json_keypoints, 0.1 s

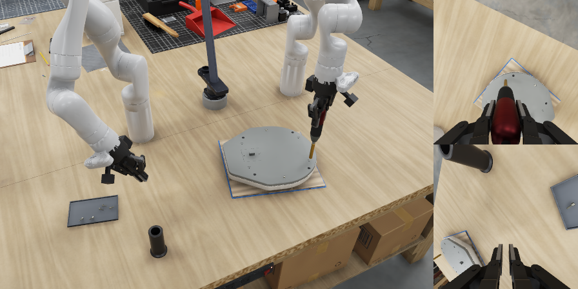R 365 -421 877, 15 45 -88, -62 -65 -44, 10. L 481 117 991, 1 0 -100, 40 -92 0, 34. Camera 1199 -571 1741, -67 32 -67, 44 90 0
{"right": {"points": [347.0, -474.5, 982.8, 374.6, -410.9, 883.7, 356.0, -430.5, 870.5]}, "left": {"points": [479.7, 116.8, 1110.8, 491.6, 92.6, 990.8, 470.2, 141.8, 990.8]}}

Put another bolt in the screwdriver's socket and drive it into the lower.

{"right": {"points": [343.5, -486.2, 979.4, 374.1, -425.8, 879.2, 352.1, -442.3, 867.1]}, "left": {"points": [479.7, 116.7, 1111.9, 488.8, 98.9, 991.9, 473.0, 135.2, 991.9]}}
